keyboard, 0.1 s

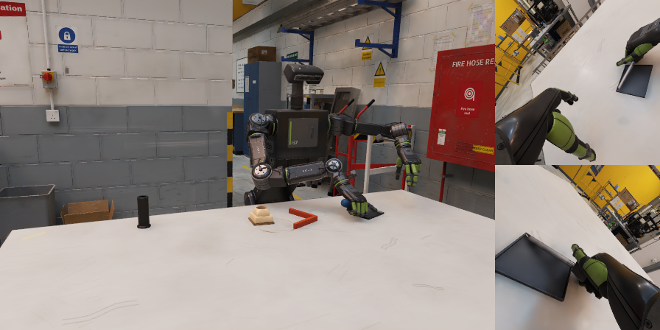R 427 471 1338, 1 99 -14, 57 -12 -82, 0, tips 64 96 79, 21 45 87, 5 39 82, -11 36 77, -29 44 74. L 661 346 1480, 0 100 1, -8 -1 100, 96, tips 15 11 123, 23 -104 125, 6 -104 125, -10 -40 66, -21 -40 60. Base. Camera 468, 0 19 98, 100 -1 0

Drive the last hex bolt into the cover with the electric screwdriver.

R> a4 r3 L> x1 B 0 0 0.1
